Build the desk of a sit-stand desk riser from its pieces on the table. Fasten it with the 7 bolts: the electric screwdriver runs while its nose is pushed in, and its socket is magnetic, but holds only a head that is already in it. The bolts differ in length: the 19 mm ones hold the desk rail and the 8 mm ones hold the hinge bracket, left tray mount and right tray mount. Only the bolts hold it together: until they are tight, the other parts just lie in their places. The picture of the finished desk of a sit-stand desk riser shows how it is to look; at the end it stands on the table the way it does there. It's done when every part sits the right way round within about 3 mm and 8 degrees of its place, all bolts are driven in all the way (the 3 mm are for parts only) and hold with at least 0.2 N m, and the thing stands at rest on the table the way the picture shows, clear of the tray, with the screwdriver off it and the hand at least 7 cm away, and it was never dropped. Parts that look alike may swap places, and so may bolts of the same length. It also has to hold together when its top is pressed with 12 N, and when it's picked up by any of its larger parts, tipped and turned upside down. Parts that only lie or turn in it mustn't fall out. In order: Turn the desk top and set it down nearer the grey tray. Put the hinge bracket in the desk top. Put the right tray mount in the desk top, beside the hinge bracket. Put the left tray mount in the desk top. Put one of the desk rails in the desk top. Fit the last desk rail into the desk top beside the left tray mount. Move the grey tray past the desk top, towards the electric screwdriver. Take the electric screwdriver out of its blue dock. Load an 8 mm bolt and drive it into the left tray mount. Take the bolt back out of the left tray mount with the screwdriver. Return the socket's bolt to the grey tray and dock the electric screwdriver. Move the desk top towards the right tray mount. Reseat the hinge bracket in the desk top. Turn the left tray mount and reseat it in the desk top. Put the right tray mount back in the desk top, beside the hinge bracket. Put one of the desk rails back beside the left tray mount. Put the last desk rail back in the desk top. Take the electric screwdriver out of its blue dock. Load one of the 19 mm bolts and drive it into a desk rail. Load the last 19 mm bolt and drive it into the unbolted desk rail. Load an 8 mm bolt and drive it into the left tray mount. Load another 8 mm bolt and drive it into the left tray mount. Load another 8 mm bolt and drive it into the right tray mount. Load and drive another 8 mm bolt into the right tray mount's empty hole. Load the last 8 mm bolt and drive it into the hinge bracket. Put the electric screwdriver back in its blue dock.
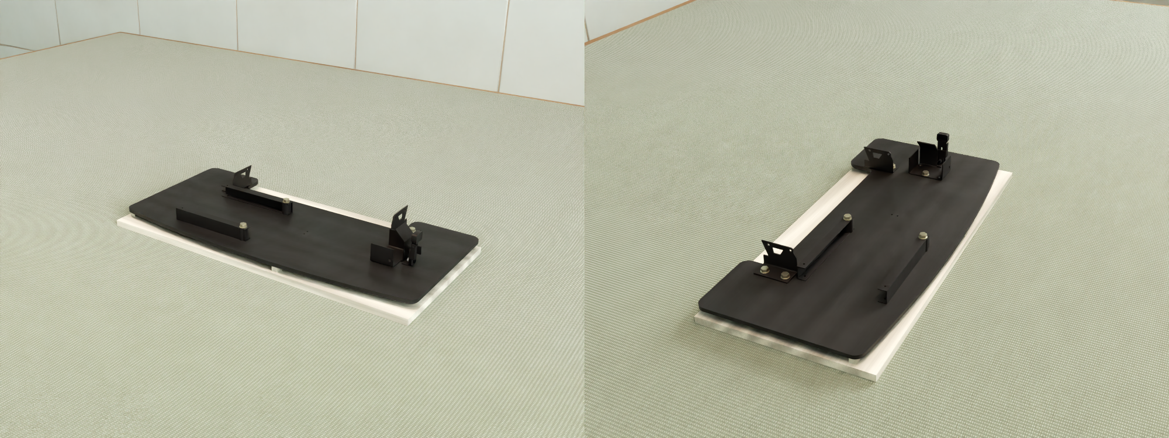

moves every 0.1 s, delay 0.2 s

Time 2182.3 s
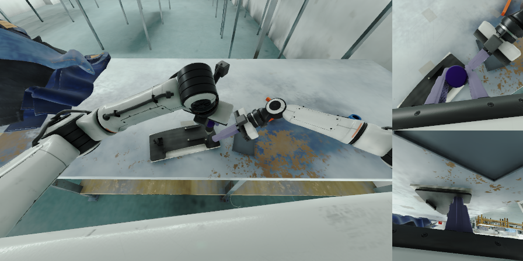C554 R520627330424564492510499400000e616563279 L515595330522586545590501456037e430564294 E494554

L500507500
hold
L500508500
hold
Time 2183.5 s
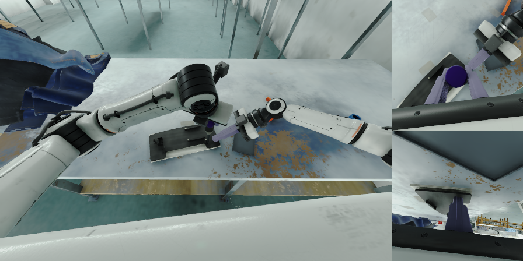C554 R520627330424564492510499400000e616563279 L515595330522586545590501456037e430564294 E494554

hold
hold
hold
hold
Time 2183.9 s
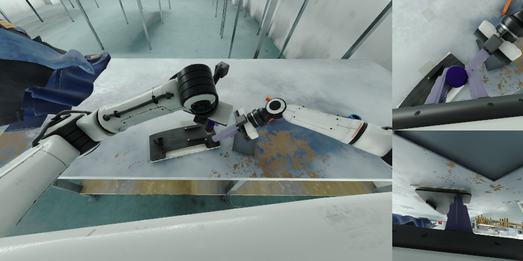C554 R520627330424564492510499400000e616563279 L515595330522586545590501456037e430564294 E494554

hold
L501508500
hold
hold
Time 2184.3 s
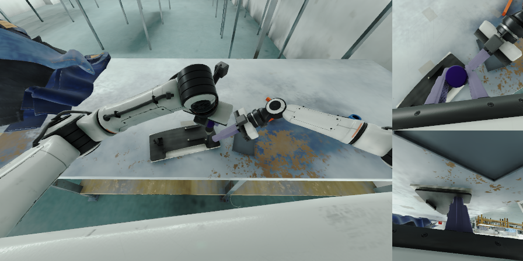C554 R520627330424564492510499400000e616563279 L515595330522586545590500456037e430564294 E494554

L500507500
hold
hold
hold
hold
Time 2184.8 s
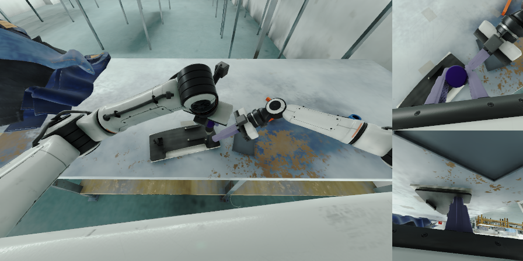C554 R520627330424564492510499400000e616563279 L515595330522587545590500456037e430564294 E494554

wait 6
L501508500
hold
hold
hold
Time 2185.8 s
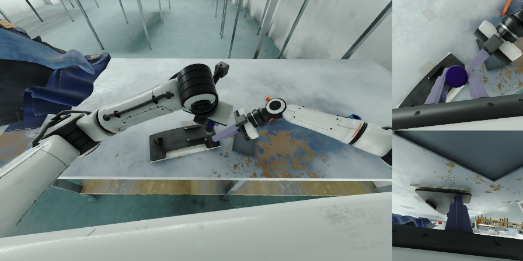C554 R520627330424564492510499400000e616563279 L515595330522587545590500456037e430564294 E494554

hold
Le527557473
hold
L499508500
hold
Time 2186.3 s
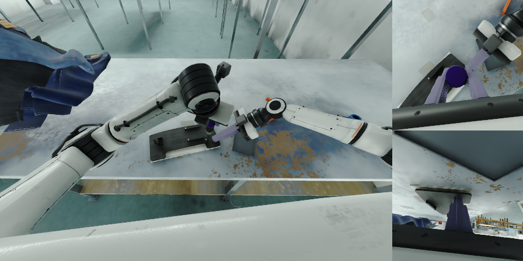C554 R520627330424564492510499400000e616563279 L515595330521587545589502455037e436572290 E494554

L500506500
L500504500
L500501500
L500499500
